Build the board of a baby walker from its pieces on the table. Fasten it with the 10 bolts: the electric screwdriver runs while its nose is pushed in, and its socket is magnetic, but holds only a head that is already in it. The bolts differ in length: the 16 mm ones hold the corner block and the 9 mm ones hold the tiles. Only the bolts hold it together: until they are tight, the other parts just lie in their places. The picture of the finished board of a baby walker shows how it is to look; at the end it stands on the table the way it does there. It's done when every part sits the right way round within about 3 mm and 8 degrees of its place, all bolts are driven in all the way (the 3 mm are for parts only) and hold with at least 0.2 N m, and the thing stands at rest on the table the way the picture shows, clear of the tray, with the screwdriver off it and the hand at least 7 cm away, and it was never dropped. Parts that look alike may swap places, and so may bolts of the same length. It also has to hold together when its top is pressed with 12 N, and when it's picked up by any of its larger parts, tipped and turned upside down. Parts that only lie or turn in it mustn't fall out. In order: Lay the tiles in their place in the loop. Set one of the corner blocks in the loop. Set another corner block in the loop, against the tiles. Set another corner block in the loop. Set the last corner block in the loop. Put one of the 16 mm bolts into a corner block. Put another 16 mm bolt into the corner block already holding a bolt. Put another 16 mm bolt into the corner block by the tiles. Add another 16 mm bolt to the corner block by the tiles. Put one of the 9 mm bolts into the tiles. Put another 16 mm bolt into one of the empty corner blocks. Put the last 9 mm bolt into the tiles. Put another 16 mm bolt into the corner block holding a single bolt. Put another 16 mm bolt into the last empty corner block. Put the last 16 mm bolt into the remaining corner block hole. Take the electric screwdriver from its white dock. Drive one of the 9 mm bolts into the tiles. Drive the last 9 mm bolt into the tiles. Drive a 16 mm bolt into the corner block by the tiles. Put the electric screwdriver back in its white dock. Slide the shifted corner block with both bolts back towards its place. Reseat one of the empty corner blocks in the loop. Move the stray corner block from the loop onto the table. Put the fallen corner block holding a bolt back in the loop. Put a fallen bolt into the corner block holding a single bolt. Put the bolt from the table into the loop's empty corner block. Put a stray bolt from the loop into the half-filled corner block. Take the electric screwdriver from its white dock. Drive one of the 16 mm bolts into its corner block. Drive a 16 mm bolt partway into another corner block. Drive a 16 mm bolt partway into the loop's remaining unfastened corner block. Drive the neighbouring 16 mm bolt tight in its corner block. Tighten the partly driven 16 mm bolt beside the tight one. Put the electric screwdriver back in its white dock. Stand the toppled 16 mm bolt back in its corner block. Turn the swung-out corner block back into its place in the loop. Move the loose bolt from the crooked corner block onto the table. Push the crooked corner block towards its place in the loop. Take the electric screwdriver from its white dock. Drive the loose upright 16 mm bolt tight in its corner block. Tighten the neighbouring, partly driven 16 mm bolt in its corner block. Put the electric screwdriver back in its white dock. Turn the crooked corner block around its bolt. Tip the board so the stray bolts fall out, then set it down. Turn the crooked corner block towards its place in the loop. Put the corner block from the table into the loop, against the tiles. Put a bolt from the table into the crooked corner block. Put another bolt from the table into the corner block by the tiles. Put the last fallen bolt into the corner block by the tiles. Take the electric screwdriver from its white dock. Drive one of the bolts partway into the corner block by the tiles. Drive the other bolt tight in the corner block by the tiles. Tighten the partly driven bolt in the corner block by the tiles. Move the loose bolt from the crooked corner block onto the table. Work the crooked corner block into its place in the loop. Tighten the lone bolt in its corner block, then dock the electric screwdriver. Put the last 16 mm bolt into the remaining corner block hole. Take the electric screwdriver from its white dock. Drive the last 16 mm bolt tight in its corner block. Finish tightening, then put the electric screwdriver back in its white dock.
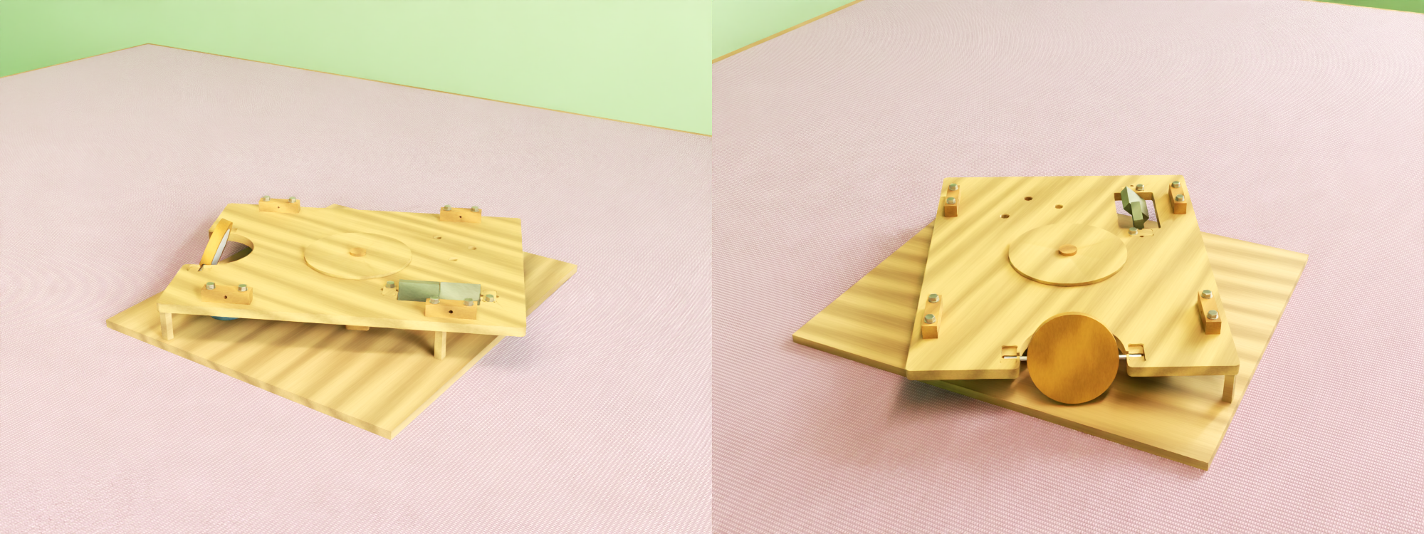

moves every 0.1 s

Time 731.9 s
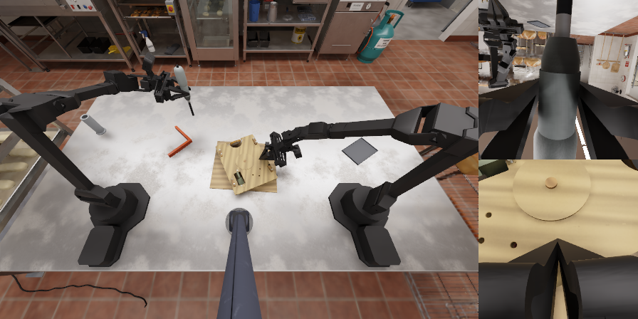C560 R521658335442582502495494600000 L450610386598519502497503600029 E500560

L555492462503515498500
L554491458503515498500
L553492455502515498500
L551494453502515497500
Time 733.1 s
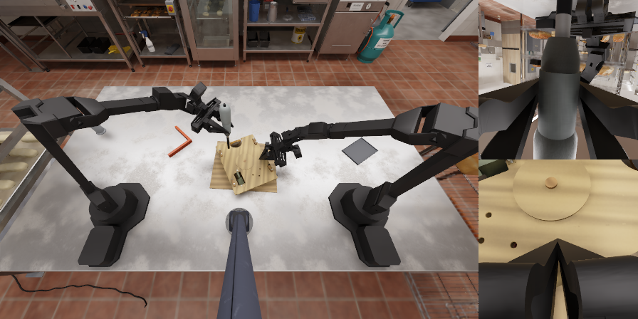C560 R521658335442582502495494600000 L493613338587519453547502588029 E500560

L529494443500514498500
L525492448501512497500
L519494459501509497500
L514498472501506497500
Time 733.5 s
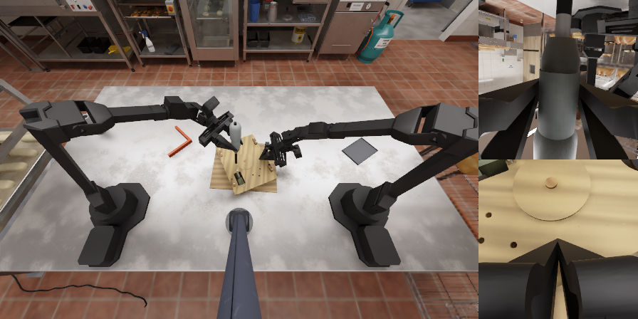C560 R521658335442582502495494600000 L500615321579519442559502581029 E500560

L508502485
L504506494500501498500
L502504499500500498500
hold
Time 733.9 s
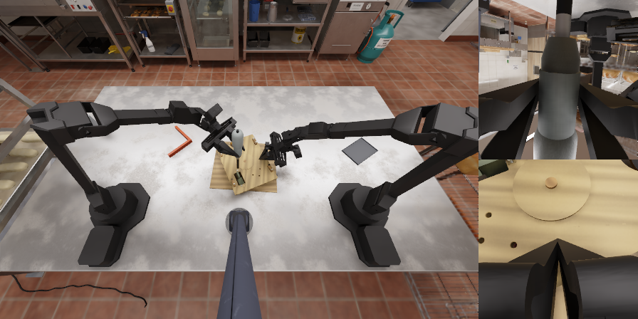C560 R521658335442582502495494600000 L501619318577519440561502579029 E500560

hold
hold
hold
hold
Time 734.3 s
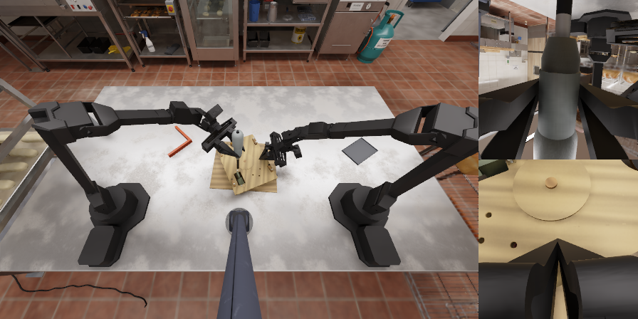C560 R521658335442582502495494600000 L502619318577519440561502579029 E500560

hold
hold
hold
hold
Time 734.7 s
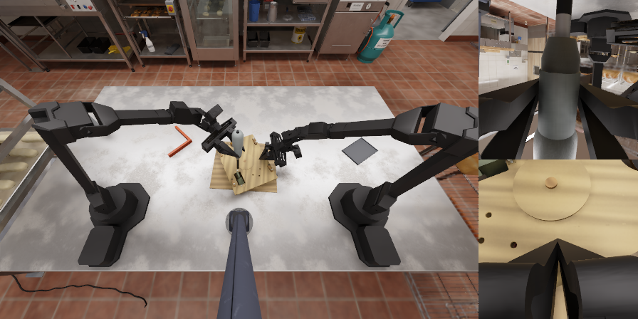C560 R521658335442582502495494600000 L502619318577519440561502579029 E500560

hold
hold
hold
hold
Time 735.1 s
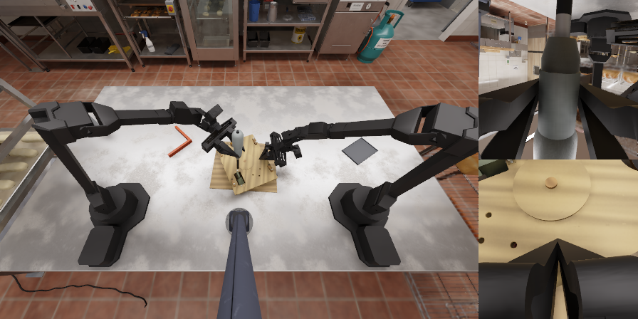C560 R521658335442582502495494600000 L502619318577519440561502579029 E500560

hold
hold
hold
hold
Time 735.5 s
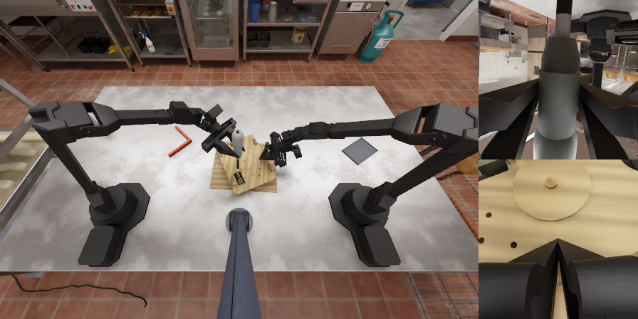C560 R521658335442582502495494600000 L502619318577519440561502579029 E500560

hold
hold
hold
hold
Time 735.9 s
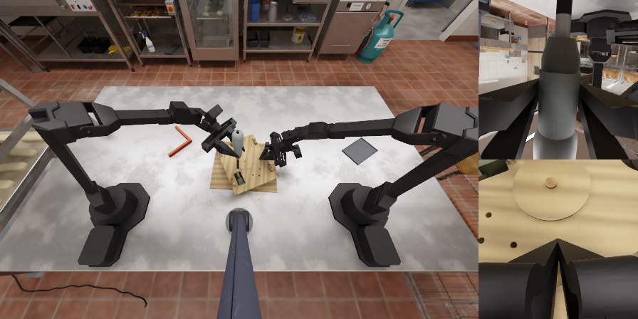C560 R521658335442582502495494600000 L502619318577519440561502579029 E500560

hold
hold
hold
hold
